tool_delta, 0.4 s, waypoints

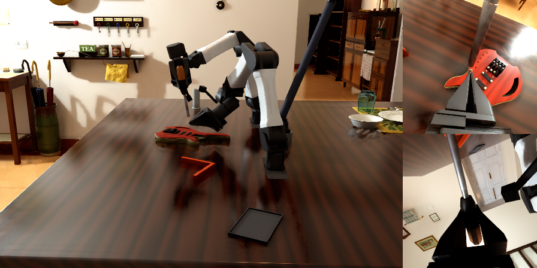R -69 269 1553, 11 9 -99, 98 -17 10, 27. L -36 416 1569, -78 60 -19, -23 1 97, 2. Camera 1262, 0 28 96, 100 -1 0

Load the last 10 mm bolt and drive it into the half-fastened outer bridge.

R510497499500500500490 L500501501501500500498
